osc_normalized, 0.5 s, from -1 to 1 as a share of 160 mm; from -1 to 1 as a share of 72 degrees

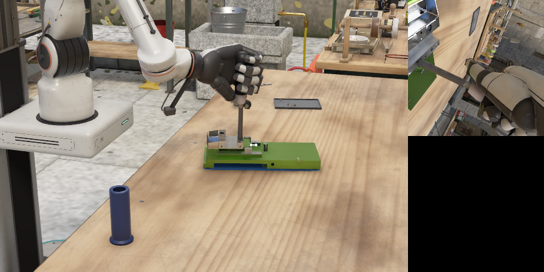R 647 -61 953, 96 1 -28, -2 100 -2, 0, tips 94 135 113, 31 51 94, 8 51 80, -17 50 77, -40 58 88. Base. Camera 948 -1615 1415, -27 90 -34, 96 29 0

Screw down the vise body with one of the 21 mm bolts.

[-0.002, 0.003, -0.005, 0.000, 0.000, 0.000, 1.00, 0.000, 0.000, 0.000, 0.000, 0.000, 0.000, 0.000, 0.000, 0.000, 0.000, 0.000, 0.000, 0.000, 0.000, 0.000, 0.000, 0.000, 0.000]
